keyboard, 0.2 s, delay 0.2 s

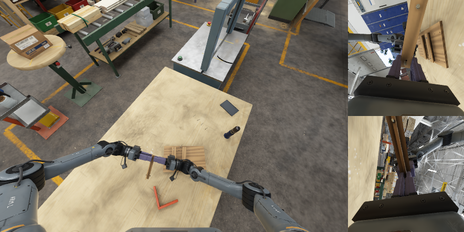R -115 769 76, -96 -18 22, 6 -88 -46, 6. L -149 763 83, 95 20 -23, -7 88 46, 28. Base. Head 0 64. Camera 931, 0 90 44, 100 0 0

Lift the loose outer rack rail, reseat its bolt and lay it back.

R> a1 f1 L> x28
